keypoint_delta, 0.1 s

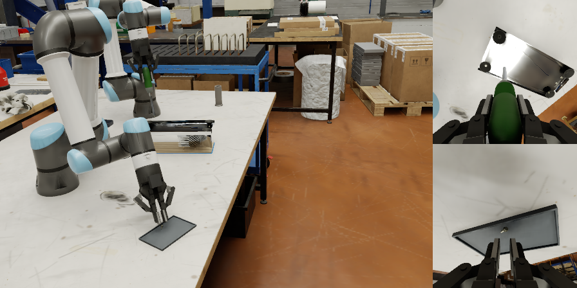R -197 658 1057, 24 87 -44, 88 0 48, 13. L -307 381 1696, 12 98 -15, 92 -6 38, 30. Camera 703, -2 38 92, 100 4 0

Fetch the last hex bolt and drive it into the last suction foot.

R500500501501500499501501499 L496508517453506512508501538
